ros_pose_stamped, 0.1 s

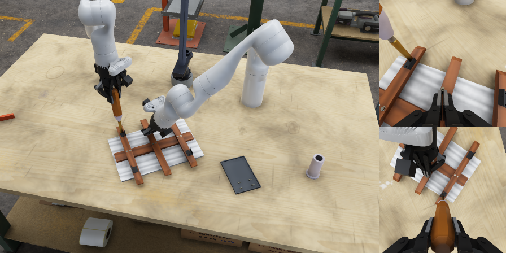R 392 -152 221, 0 0 -100, 92 -40 0, 30. L 379 -35 54, -29 -49 -82, -83 56 -4, 2. Camera 1254 307 1014, -69 -15 -71, -21 98 0
right_pose: {position: {x: 0.3919, y: -0.1520, z: 0.2213}, orientation: {x: -0.837, y: -0.548, z: 0.001, w: 0.001}}
right_gripper: {position: 0.0305}
left_pose: {position: {x: 0.3794, y: -0.0346, z: 0.0538}, orientation: {x: 0.441, y: -0.846, z: 0.157, w: 0.254}}
left_gripper: {position: 0.0017}

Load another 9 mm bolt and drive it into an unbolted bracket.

right_pose: {position: {x: 0.3909, y: -0.1525, z: 0.2176}, orientation: {x: -0.837, y: -0.547, z: 0.002, w: 0.001}}
right_gripper: {position: 0.0000}
left_pose: {position: {x: 0.3794, y: -0.0345, z: 0.0508}, orientation: {x: 0.442, y: -0.846, z: 0.157, w: 0.253}}
left_gripper: {position: 0.0000}
